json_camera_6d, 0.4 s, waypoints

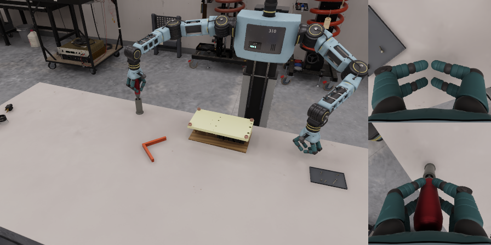R -270 -192 1562, -1 78 63, -71 44 -55, 10, tips 19 -14 129, 19 12 128, -19 10 128, -19 -12 128. L 577 139 1310, -2 82 57, -62 -46 64, 4, tips 19 10 109, 19 -10 109, -19 -10 109, -19 10 109. Base. Camera 929, 0 -81 -59
{"right": {"position": [-0.270, -0.192, 1.562], "rotation": [0.704, 0.453, -0.547, -0.710, 0.439, -0.551], "gripper": 0.010, "thumb": [0.019, -0.014, 0.129], "index": [0.019, 0.012, 0.128], "middle": [-0.019, 0.010, 0.128], "ring": [-0.019, -0.012, 0.128]}, "left": {"position": [0.577, 0.139, 1.310], "rotation": [-0.787, 0.343, -0.512, -0.617, -0.460, 0.639], "gripper": 0.004, "thumb": [0.019, 0.010, 0.109], "index": [0.019, -0.010, 0.109], "middle": [-0.019, -0.010, 0.109], "ring": [-0.019, 0.010, 0.109]}, "base": [0.000, 0.000, 0.000]}

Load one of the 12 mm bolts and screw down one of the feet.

{"right": {"position": [-0.267, -0.264, 1.503], "rotation": [0.704, 0.420, -0.572, -0.710, 0.420, -0.565], "gripper": 0.000, "thumb": [0.019, -0.008, 0.126], "index": [0.020, -0.001, 0.122], "middle": [-0.018, 0.000, 0.123], "ring": [-0.018, 0.000, 0.122]}, "left": {"position": [0.578, 0.140, 1.310], "rotation": [-0.787, 0.342, -0.513, -0.617, -0.462, 0.638], "gripper": 0.003, "thumb": [0.019, 0.010, 0.109], "index": [0.019, -0.010, 0.109], "middle": [-0.019, -0.010, 0.109], "ring": [-0.019, 0.011, 0.109]}, "base": [0.000, 0.000, 0.001]}
